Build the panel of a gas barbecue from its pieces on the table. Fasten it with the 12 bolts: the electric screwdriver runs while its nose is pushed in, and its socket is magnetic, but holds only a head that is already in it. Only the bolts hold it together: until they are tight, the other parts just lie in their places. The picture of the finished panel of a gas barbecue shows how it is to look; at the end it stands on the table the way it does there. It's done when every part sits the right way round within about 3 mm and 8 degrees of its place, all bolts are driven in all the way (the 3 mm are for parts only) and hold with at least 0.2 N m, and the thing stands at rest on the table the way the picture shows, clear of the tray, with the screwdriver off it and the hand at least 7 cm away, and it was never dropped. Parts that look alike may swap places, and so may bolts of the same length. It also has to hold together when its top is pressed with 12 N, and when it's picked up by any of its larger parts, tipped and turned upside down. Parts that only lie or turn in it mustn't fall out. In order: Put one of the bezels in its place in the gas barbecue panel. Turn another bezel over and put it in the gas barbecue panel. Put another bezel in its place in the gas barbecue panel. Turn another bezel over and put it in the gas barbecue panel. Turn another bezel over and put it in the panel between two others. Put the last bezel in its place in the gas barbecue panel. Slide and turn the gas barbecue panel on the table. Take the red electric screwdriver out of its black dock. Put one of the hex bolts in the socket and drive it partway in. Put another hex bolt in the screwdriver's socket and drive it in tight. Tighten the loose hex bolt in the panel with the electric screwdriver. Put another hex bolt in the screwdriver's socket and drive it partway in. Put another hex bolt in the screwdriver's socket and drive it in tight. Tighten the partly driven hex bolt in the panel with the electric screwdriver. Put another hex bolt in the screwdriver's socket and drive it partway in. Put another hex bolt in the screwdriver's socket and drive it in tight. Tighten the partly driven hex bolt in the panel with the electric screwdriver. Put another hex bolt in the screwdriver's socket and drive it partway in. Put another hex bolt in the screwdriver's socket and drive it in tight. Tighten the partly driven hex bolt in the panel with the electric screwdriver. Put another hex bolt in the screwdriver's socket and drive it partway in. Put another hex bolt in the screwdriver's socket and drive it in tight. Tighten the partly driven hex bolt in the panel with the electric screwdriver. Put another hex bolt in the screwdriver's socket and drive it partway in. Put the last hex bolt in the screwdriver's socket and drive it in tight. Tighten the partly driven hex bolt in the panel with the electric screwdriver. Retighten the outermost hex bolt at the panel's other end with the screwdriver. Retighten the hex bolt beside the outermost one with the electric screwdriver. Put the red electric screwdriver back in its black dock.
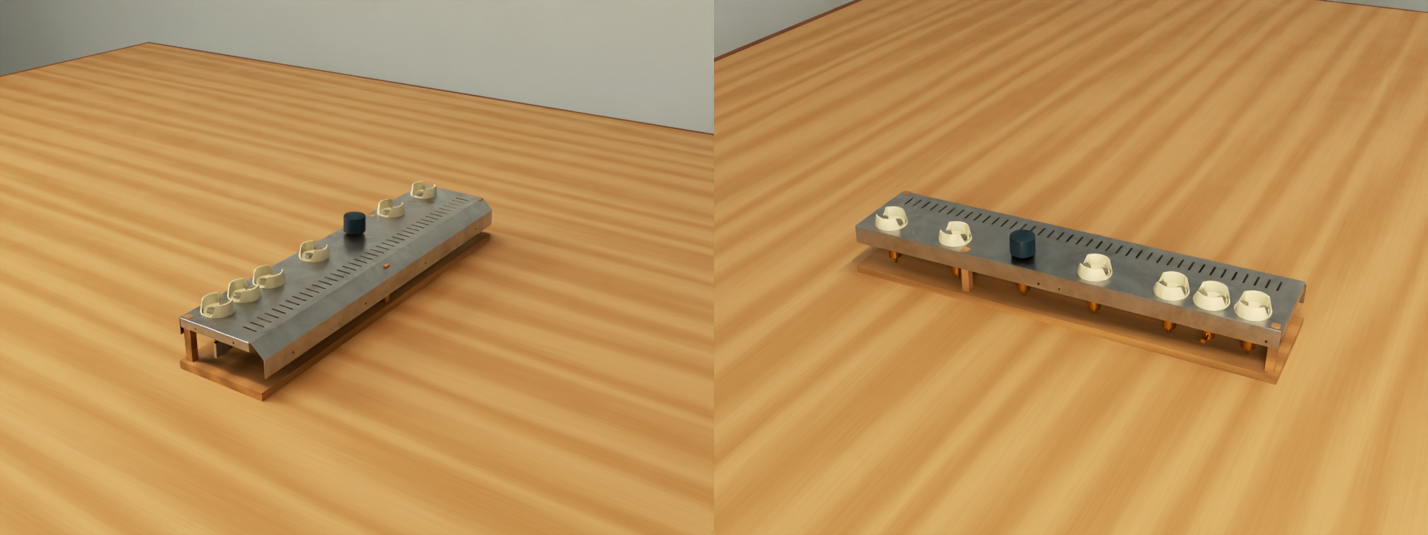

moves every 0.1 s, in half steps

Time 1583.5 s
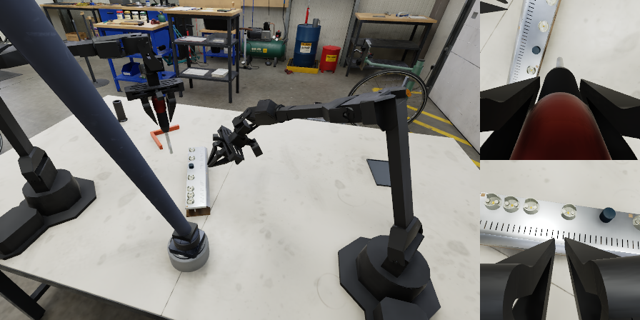C538 R481619400436576488470490595008 L445586409508600496408506462035

R620436461539454482500 L406462599504466492500
R627448461538452478500 L409468600504466492500
R628456459537452476500 L409472600504466492500
R628462459534452475500 L408474601505466494500
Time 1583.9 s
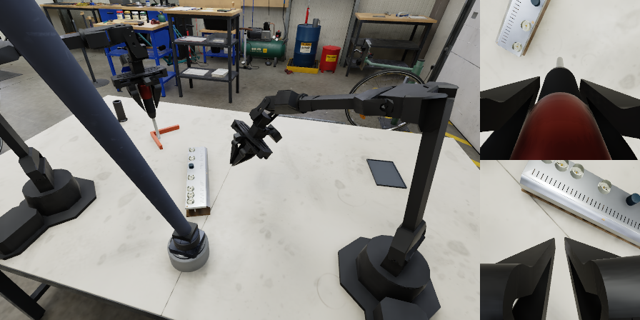C538 R497614394448584488448480583008 L433584424510599498415508448035

R627464461533452474500 L408474601505466494500
R628466459530452473500 L409470603507466493500
R628470459529452472500 L413472605507466493500
R628474459526452471500 L416476610506466495500
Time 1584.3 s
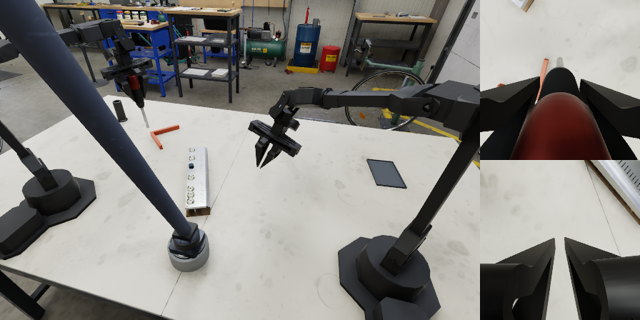C538 R517611387465593490424478562008 L419583441511599501426509433035

R627480461525454470500 L417482614505466496500
R621488460522456469500 L412486615503468498500
R612494461518462470500 L410482614505468496500
R600500468516466474500 L409480610508466497500
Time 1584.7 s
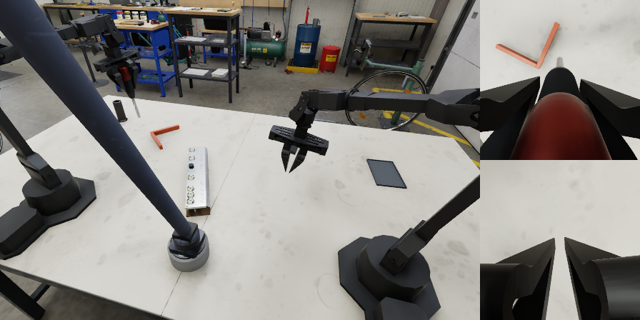C538 R536610380484598494408487537008 L405582458511599504440510421035

R582502473512474479500 L409480610508466497500
R562500480511480485500 L409482610508466497500
R542498487507488490500 L407482611506468498500
L408482608506466498500
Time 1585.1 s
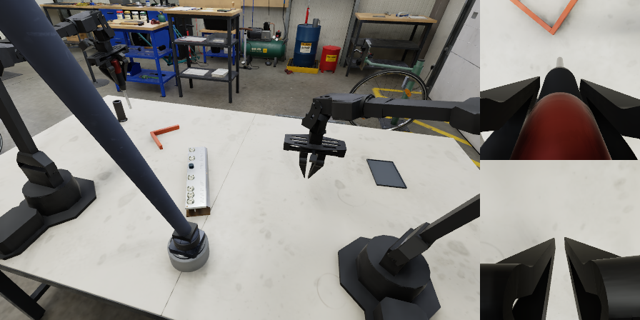C538 R548612376496600497403497523008 L391582476510599508456512411035

L408482605507466500500
L408484605507466500500
L407488607507466500500
L405490605507466500500
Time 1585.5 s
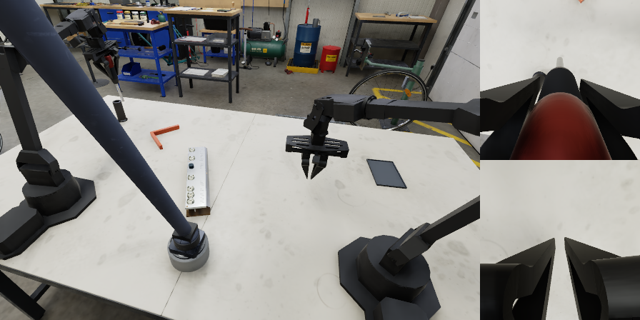C538 R550612375498600498402499521008 L377582493509599511473513405035

L409494600507468500500
L419496590506472501500
L435500574506478501500
L450500558506482501500
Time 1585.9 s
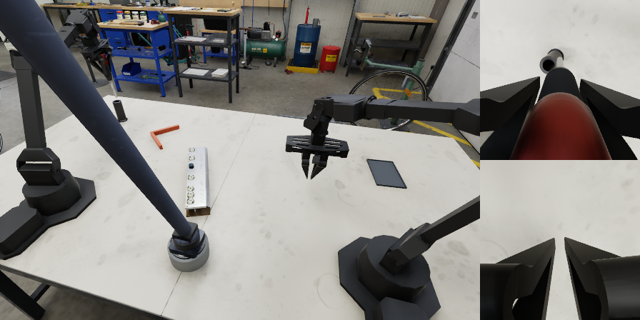C538 R550612375498600498402499521008 L362585510506599513491513401035

L466498542506488501500
L478494528
L489490515503496500500
hold
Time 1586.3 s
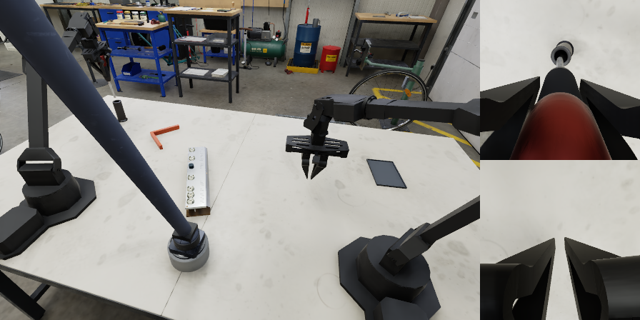C538 R550612375498600498402499521008 L358587515505599513496513401035

hold
hold
hold
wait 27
L500484500
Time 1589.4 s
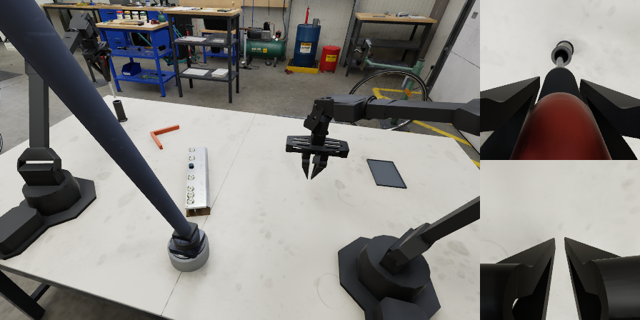C538 R550612375498600498402499521008 L358588516505599512496512401035

L503486500504500499500
L504490499
L504492499
L506496498503502500500
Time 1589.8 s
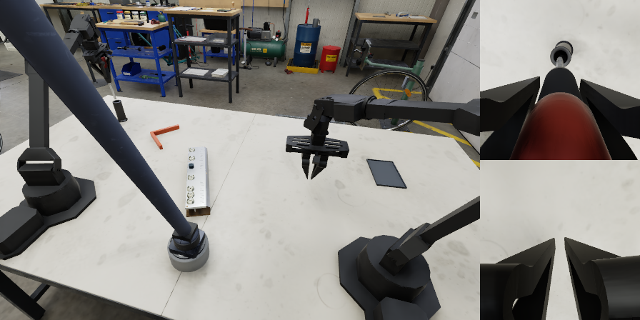C538 R550612375498600498402499521008 L358590516505599511496511401035

L507494500
L507496500503502500500
L508506504503502500500
L506518505502502499500
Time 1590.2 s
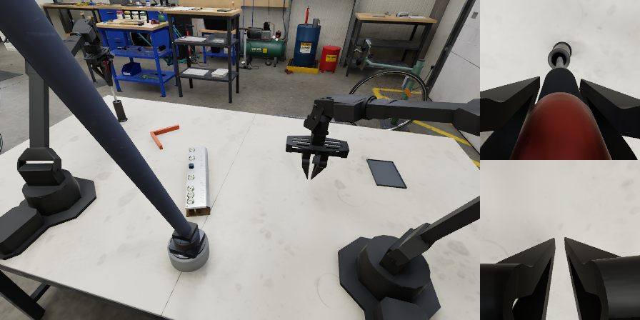C538 R550612375498600498402499521008 L358593516506599509496509401035

L506534508500502500500
L503548510497500500500
L503556510496500501500
L503556510496500501500
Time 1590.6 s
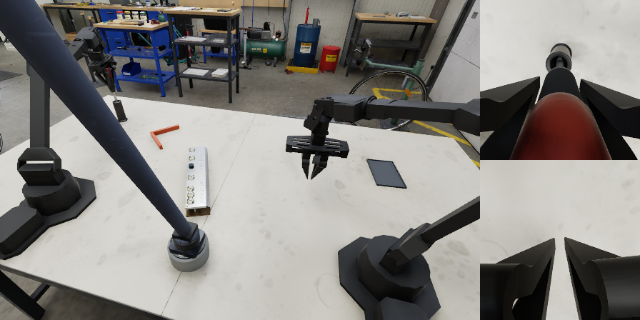C538 R550612375498600498402499521008 L358602517506600506496506400035

L504552509497500500500
L504542509
L504532509500500500500
L505520506
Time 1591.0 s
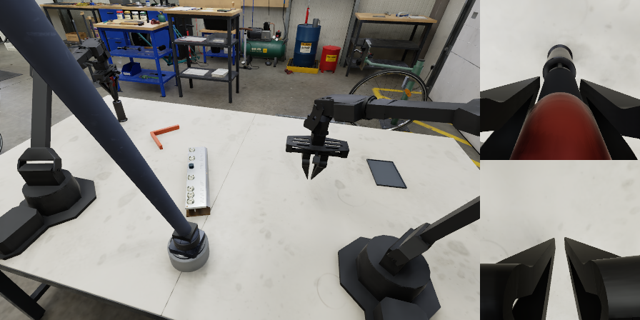C538 R550612375498600498402499521008 L358611518506600503496503400035

L502512503
L504502502
L502494503
L504488502
